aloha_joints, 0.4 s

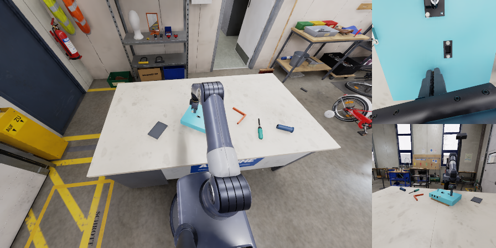R joints 0 77 43 0 61 -71, 686 3 81, -1 1 -100, -95 33 1, 5. Torso joints 586. Base. Head -6 54. Camera 15 146 842, 58 -6 -81, -10 -99 0
[-0.002, 1.337, 0.743, 0.006, 1.065, -1.240, 0.04, 0.586, 0.000, 0.000, 0.000, -0.103, 0.941]

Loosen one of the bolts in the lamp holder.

[-0.004, 1.341, 0.737, -0.002, 1.071, -2.051, 0.00, 0.586, 0.000, 0.000, 0.000, -0.104, 0.941]
